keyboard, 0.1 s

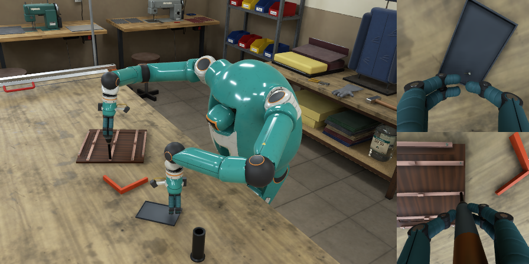R -352 743 1368, -8 99 -6, 12 -5 -99, 19, tips 0 -19 143, 12 16 145, -12 19 145. L -50 856 1020, 0 100 -2, -12 2 99, 7, tips 0 13 129, 12 -11 131, -12 -11 131. Base. Camera 890, 2 47 88, 100 -5 0

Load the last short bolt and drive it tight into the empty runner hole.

R> x15 L> d1 s1 e10
